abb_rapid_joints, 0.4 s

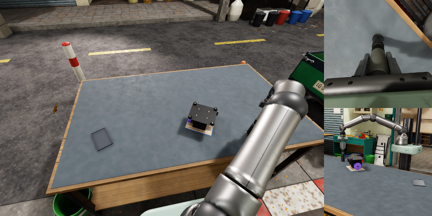R joints 53 63 4 53 -4 64 -94, 479 -538 167, 0 0 -100, -71 71 0, 36. Torso joints 587. Base. Camera 12 135 841, 69 -13 -71, -18 -98 0
MoveAbsJ [52.6,63.0,4.0,53.5,-4.0,63.8,-93.9], vmax, fine, tool0;
g_MoveTo 35.8;
Set_torso [587.3];
Set_base [0.0,0.0,0.0];

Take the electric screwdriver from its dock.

MoveAbsJ [52.6,61.5,4.1,52.7,-4.0,66.1,-93.9], vmax, fine, tool0;
g_MoveTo 26.0;
